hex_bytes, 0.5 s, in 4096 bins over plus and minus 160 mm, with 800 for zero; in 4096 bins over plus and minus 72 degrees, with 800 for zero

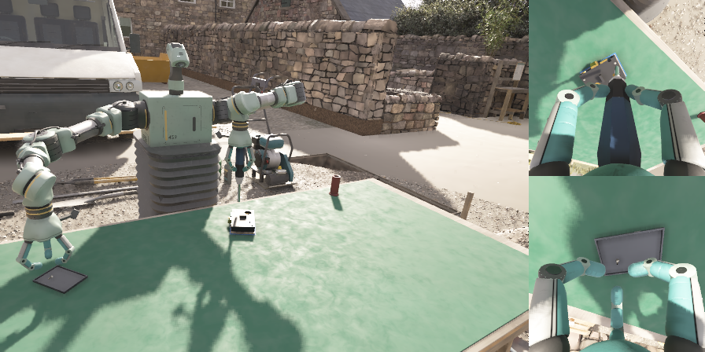R -548 599 808, 0 100 0, 50 0 -86, 36, tips 0 -26 133, 23 13 133, -22 13 132. L -63 440 1243, 3 100 2, -10 -1 100, 26, tips 0 22 144, 18 -10 144, -18 -11 144. Base. Camera 650, 2 35 94, 100 -7 0

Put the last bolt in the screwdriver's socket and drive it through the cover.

800800800800800800C00800800800800800800800800800800800800800800800EBE800800800800800800800800800800800800
